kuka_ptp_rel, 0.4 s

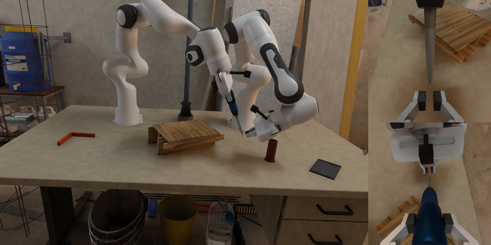R joints 21 20 29 107 6 35 -33, 506 168 295, 7 41 -91, 97 -25 -4, 36. L joints 45 32 -54 129 76 90 24, 523 262 140, -15 -84 -52, -98 18 0, 10. Camera 1473 -35 515, -94 2 -33, 0 100 5

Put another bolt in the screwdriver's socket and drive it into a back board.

R: PTP_REL {A1 -4.94, A2 -9.25, A3 2.13, A4 8.83, A5 6.54, A6 1.33, A7 -5.55}
R: GRIP(26.9)
L: PTP_REL {A1 -1.20, A2 3.54, A3 -4.32, A4 -5.38, A5 -9.92, A6 -1.98, A7 -3.43}
L: GRIP(13.1)
